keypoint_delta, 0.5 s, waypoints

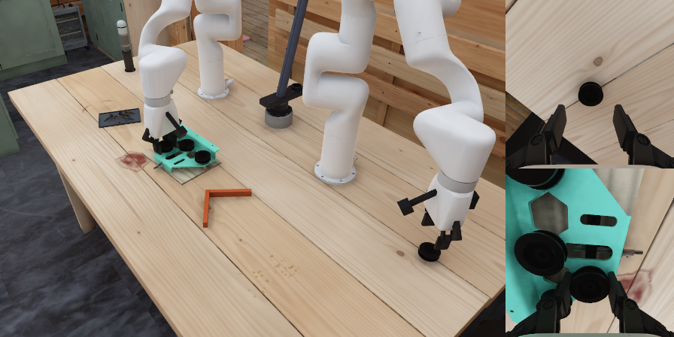R -278 756 1092, 0 100 0, -67 0 -75, 49. L 425 716 677, -1 100 1, -7 -1 100, 66. Camera 810, 0 62 79, 100 0 0

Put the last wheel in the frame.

R501503498471499498528500507 L500500500
